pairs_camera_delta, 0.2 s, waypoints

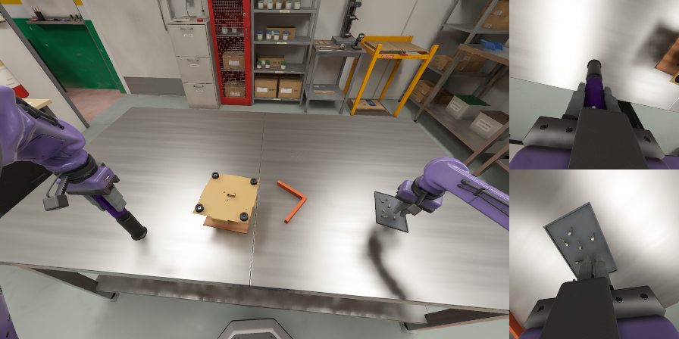R 497 140 631, 7 63 78, 81 42 -42, 9. L -381 95 496, 0 71 71, 100 1 -2, 34. Base. Head -3 45. Camera 585, 0 -71 -71

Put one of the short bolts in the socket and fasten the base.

R: position x=+0 y=+5 z=+5 rotation rx=+0.0 ry=+1.1 rz=+1.1 grip=+1 | L: position x=-1 y=+0 z=+0 rotation rx=+0.0 ry=-0.2 rz=+0.2 grip=-10 | base forward=+0 left=+0 turn_left=+0.0 | head pan=-0.1 tilt=+0.0
